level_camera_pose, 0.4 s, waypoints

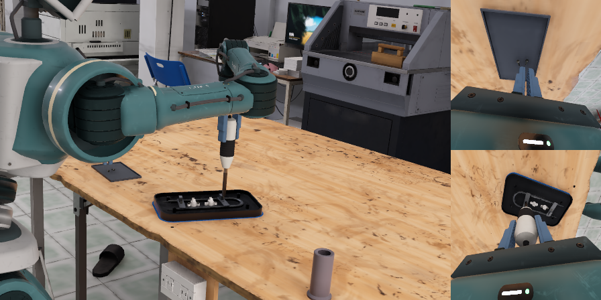R 33 397 1481, 0 100 1, -67 0 -74, 37. L -312 553 1707, -12 96 24, -91 0 -42, 6. Base. Camera 592, 2 28 96, 100 -6 0
R508599620500600501433500426037 L422638677488596524409500458006 B500500500

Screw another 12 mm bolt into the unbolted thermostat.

R508599620500600501433500426000 L422639677488596524409500458008
